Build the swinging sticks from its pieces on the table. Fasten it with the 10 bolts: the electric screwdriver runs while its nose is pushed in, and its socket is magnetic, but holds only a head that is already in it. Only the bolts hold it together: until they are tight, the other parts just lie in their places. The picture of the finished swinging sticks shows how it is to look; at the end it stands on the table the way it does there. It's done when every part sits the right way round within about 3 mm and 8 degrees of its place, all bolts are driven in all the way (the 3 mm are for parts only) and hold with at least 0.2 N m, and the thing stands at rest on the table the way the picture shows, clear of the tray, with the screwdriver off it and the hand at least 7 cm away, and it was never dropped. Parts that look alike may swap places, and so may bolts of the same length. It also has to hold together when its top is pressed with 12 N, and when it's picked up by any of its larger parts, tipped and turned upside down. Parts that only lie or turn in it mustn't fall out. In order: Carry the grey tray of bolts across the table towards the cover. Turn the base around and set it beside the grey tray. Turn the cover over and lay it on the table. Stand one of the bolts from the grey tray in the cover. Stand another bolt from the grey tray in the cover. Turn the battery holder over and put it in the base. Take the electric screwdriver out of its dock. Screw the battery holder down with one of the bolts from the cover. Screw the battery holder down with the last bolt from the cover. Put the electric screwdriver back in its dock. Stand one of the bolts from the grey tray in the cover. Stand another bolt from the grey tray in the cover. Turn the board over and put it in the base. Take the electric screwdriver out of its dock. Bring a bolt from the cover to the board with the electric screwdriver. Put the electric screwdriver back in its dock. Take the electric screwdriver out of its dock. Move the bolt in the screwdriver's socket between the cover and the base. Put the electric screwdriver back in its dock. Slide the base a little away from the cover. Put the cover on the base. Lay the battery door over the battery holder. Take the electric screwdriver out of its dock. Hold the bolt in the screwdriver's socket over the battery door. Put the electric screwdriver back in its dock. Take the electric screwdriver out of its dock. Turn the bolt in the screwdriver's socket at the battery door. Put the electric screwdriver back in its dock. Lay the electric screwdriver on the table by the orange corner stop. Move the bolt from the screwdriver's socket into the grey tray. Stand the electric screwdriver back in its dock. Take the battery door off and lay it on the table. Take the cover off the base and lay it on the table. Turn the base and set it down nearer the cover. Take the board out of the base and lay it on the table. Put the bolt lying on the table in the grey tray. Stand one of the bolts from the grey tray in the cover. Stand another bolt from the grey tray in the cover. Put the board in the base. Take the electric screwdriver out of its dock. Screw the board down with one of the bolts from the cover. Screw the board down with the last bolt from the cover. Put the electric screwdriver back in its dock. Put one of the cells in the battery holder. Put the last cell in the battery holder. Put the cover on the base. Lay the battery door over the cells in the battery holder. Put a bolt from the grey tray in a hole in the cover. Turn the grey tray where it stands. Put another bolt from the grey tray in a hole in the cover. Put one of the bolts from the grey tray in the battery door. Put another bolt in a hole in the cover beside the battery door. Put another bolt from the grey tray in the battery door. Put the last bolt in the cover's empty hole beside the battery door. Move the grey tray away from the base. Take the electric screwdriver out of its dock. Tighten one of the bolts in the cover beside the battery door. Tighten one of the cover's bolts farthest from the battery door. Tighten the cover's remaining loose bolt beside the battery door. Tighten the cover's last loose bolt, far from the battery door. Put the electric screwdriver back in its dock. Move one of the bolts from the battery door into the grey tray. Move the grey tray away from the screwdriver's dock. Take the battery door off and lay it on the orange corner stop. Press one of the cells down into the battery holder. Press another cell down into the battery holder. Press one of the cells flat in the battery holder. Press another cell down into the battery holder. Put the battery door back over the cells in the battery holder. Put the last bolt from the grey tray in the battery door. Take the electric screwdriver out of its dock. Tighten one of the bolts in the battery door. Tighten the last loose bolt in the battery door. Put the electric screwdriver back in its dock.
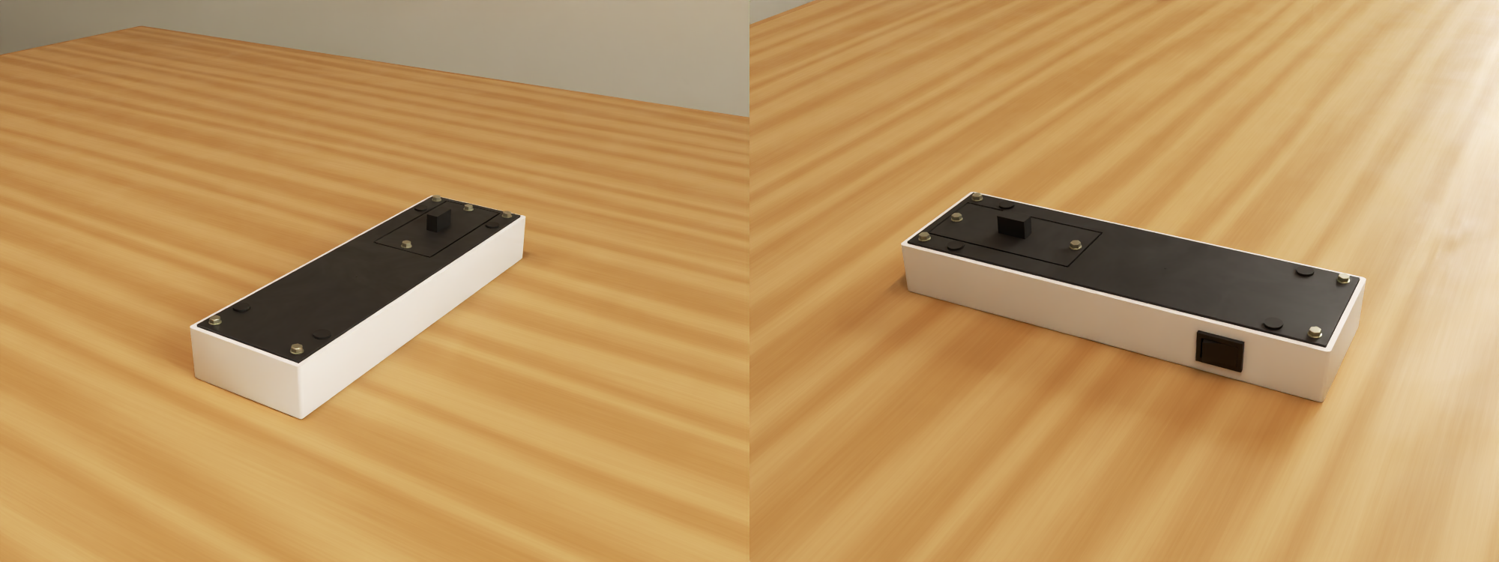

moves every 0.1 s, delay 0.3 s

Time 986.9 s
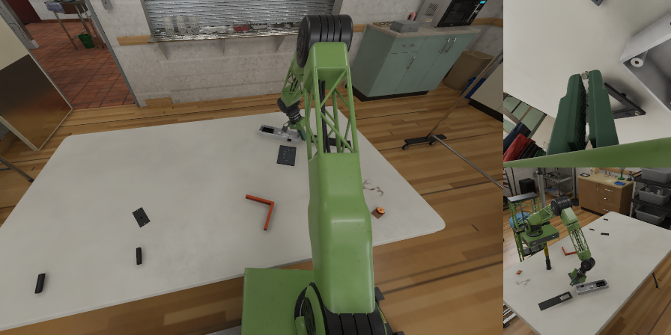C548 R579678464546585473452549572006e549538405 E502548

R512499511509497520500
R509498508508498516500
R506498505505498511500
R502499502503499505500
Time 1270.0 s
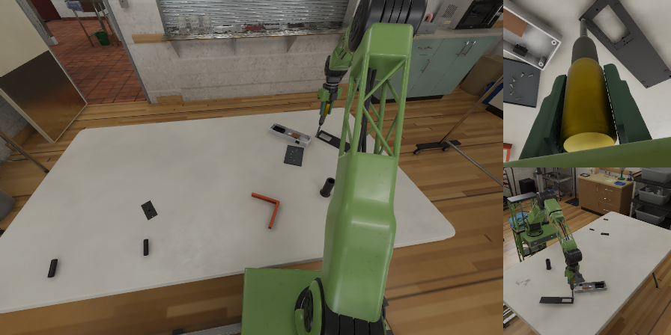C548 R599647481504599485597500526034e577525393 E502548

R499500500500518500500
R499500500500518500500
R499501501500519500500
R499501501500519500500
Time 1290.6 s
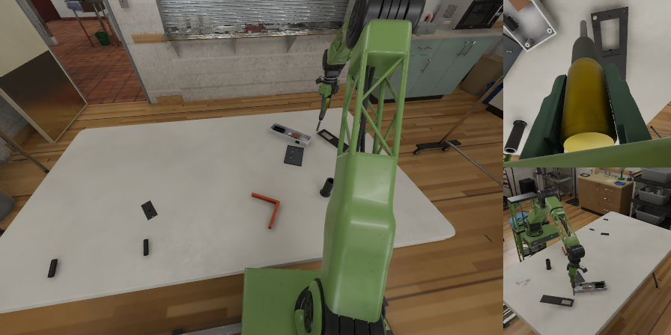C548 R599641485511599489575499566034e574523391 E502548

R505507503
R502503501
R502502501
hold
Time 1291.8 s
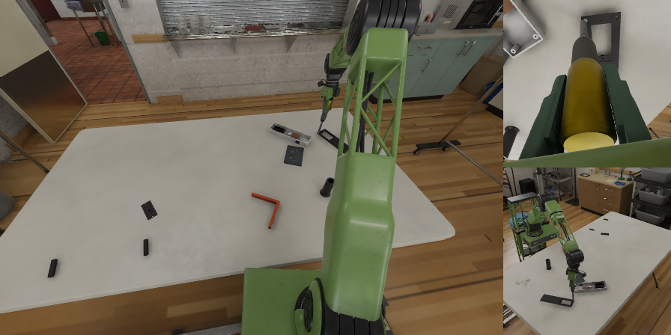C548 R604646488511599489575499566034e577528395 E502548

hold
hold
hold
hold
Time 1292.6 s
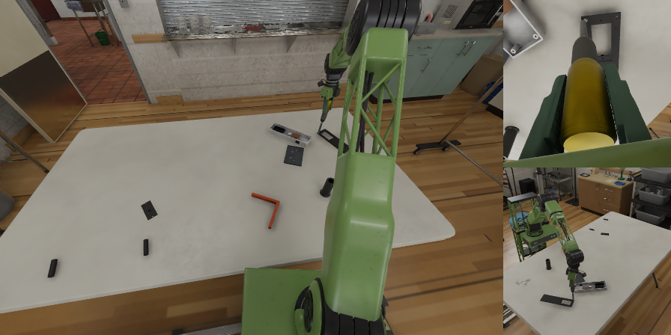C548 R604646488511599489575499566034e577528395 E502548

R502498500
hold
hold
hold
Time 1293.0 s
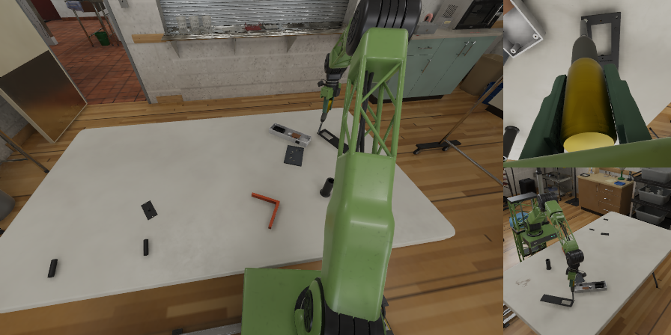C548 R604645488511599489575499566034e577528395 E502548

hold
hold
hold
hold
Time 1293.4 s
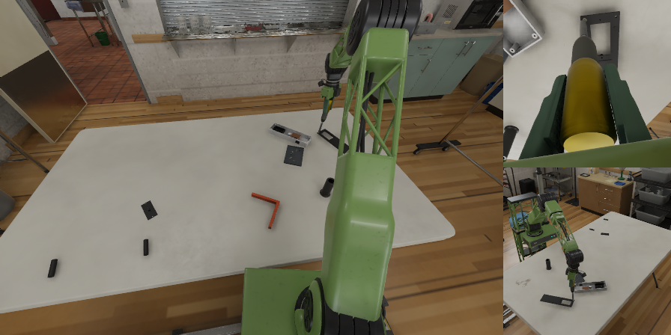C548 R604645488511599489575499566034e577528395 E502548

hold
hold
hold
hold
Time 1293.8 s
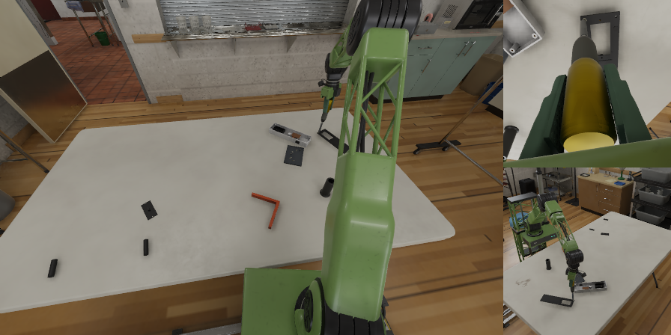C548 R604645488511599489575499566034e577528395 E502548

hold
hold
hold
hold
hold
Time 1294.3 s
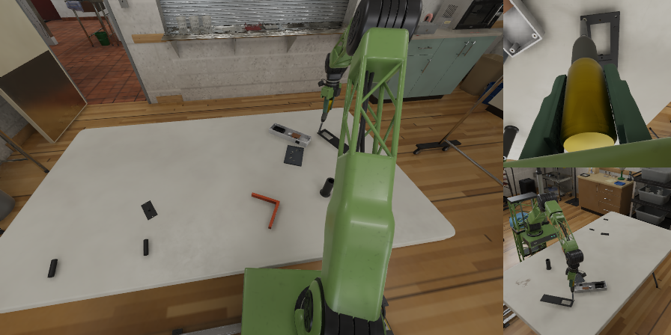C548 R604645488511599489575499566034e577528395 E502548

hold
hold
hold
hold
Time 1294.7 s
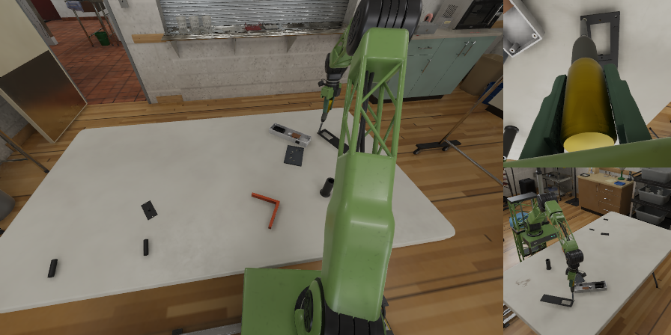C548 R604645488511599489575499566034e577528395 E502548

hold
R499500500
hold
hold
hold
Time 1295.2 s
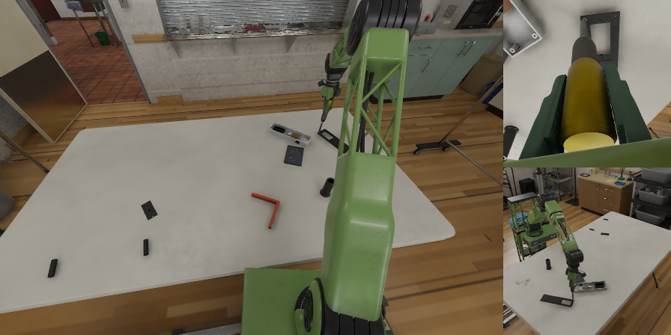C548 R604645488511599489575499566034e577528395 E502548

hold
hold
hold
hold
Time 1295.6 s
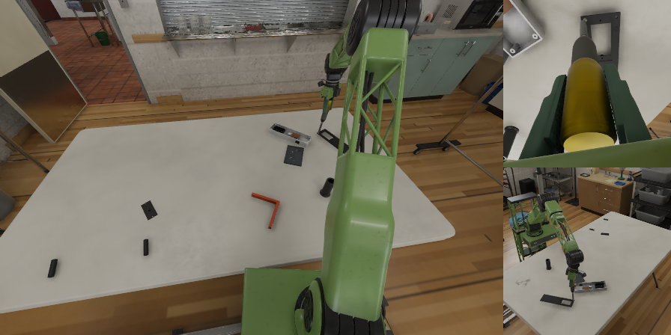C548 R604646488511599489575499566034e577528395 E502548

hold
hold
hold
R500501500
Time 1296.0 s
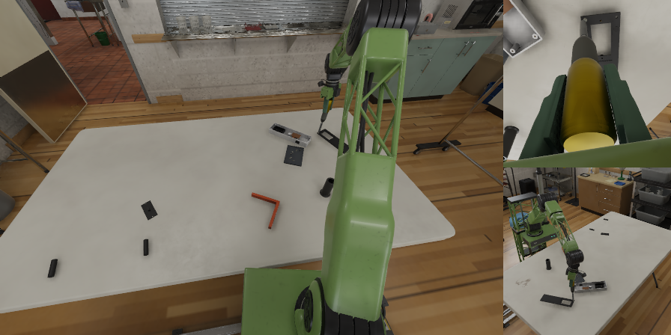C548 R604646488511599489575499566034e577528395 E502548

R501502500500502500500
R500502499500509500500
R499500499500516500500
R498499499500518500500
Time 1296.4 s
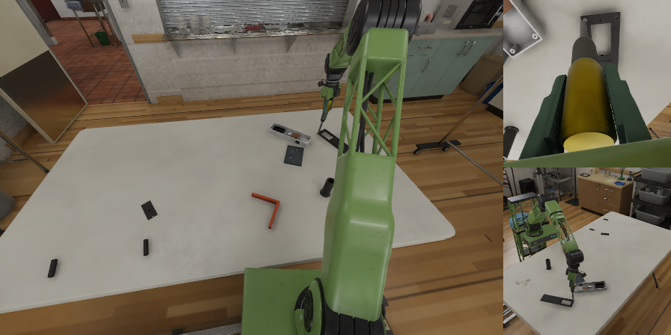C548 R604646488511599489575499566034e577528395 E502548

R498500500500518500500
R498500500500519500500
R499500500500519501500
R499499499500519501500
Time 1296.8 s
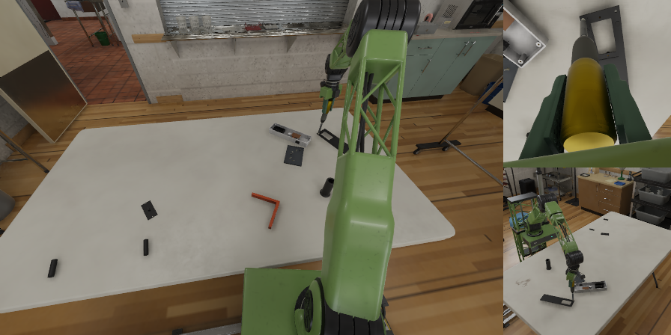C548 R604647487508599487587499550034e578529396 E502548

R499500499500519500500
R498500500500518500500
R498500500500518500500
R499500500500519500500
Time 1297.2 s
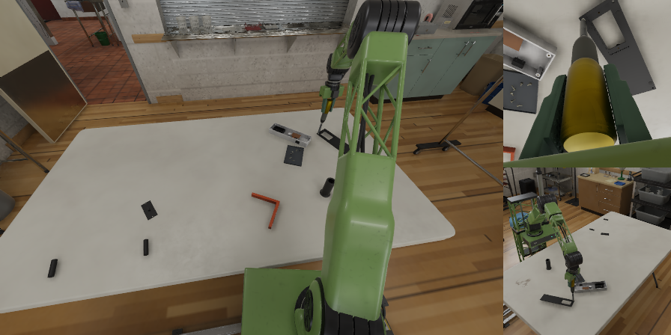C548 R603647487503599485598500522034e579530396 E502548

R498500500500519500500
R498500500500518500500
R499500500500518500500
R500501500500519500500
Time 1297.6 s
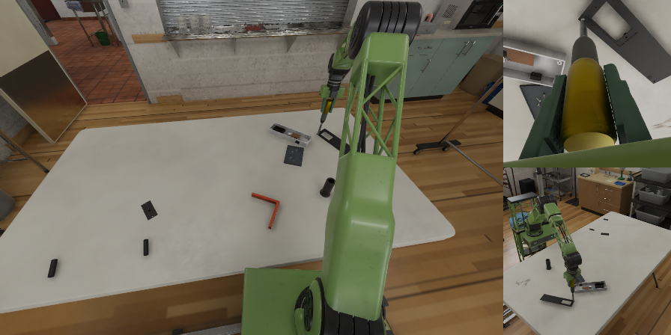C548 R602647487498599485600501493034e580531396 E502548

R500501501500519500500
R500500501501519500500
R499500501501519500500
R499501501501518500500
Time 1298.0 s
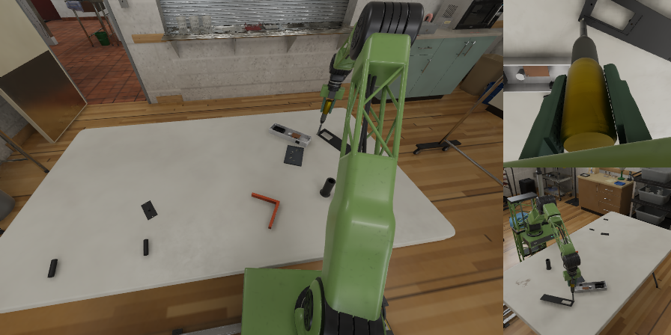C548 R602648488494599485594501465034e582531396 E502548

R499501501500516500500
R500501501500510500500
hold
R500499500
